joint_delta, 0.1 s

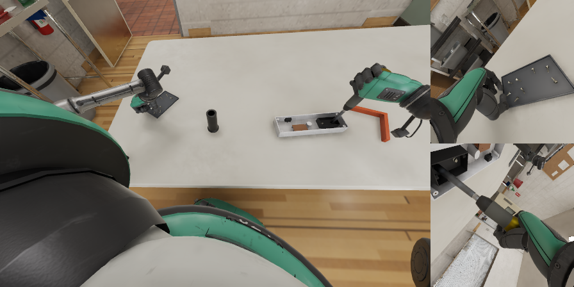R joints 39 26 -9 75 102 -58 -162, 681 -189 182, 94 34 -7, -35 94 -8, 0, tips 35 62 103, 20 36 71, 6 35 70, -9 30 65, -21 29 64. L joints 3 73 -15 111 32 -97 118, 385 504 21, 0 3 -100, 3 -100 -3, 2, tips 17 -35 106, 18 -59 108, 7 -43 74, -10 -40 66, -22 -39 60. Torso joints 228. Base. Head 26 54. Camera 124 32 500, 41 25 -88, 43 -90 -6

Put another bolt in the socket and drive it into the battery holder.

R491435580495420445495500t499502499i502508486m500508487r499511489l499510484 L502499500500500499499501t500500500i500500500m500500499r500500500l500500500 B500500500
